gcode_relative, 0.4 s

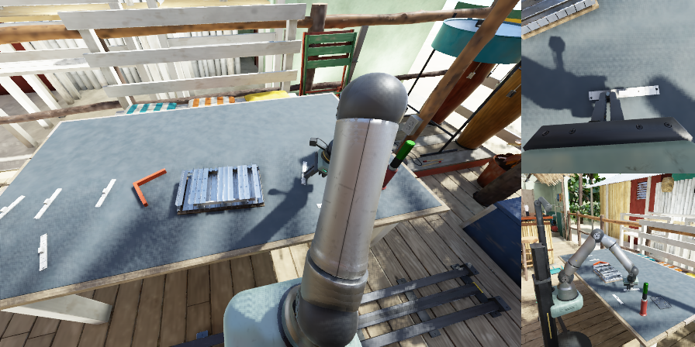R 501 -167 23, 19 43 -88, 91 -41 0, 6. Base. Camera 10 134 630, 66 -14 -74, -20 -98 0

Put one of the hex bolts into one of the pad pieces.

G91 G1 X0.0 Y0.1 Z-5.0 A0.0 B0.0 C0.0 S3.7
